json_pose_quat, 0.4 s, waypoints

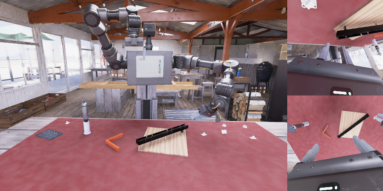R 363 -133 517, 0 0 -100, 0 100 0, 110. L 388 279 113, -50 -53 -68, 36 -85 39, 36. Base. Camera 1359 -188 527, -96 11 -24, 11 99 0
{"right": {"position": [0.363, -0.133, 0.517], "rotation": [0.001, 0.001, -1.000, -0.002], "gripper": 0.110}, "left": {"position": [0.388, 0.279, 0.113], "rotation": [0.251, 0.911, 0.113, -0.308], "gripper": 0.036}, "base": [0.000, 0.000, 0.000]}

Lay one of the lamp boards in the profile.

{"right": {"position": [0.364, -0.133, 0.517]}, "left": {"position": [0.391, 0.301, 0.067], "rotation": [0.190, 0.838, 0.316, -0.402], "gripper": 0.028}}
